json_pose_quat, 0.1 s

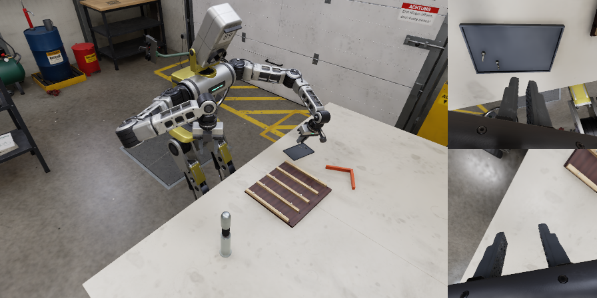R 328 -291 308, 0 0 -100, 76 65 0, 44. L 450 286 83, -41 5 -91, -49 -86 17, 12. Base. Camera 929 -897 1011, -51 59 -63, 76 65 0
{"right": {"position": [0.328, -0.291, 0.308], "rotation": [0.001, -0.421, -0.907, 0.000], "gripper": 0.044}, "left": {"position": [0.450, 0.286, 0.083], "rotation": [0.032, 0.941, -0.265, -0.207], "gripper": 0.012}, "base": [0.000, 0.000, 0.000]}

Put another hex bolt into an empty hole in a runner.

{"left": {"position": [0.447, 0.321, 0.069], "rotation": [-0.049, 0.947, -0.201, -0.247]}}
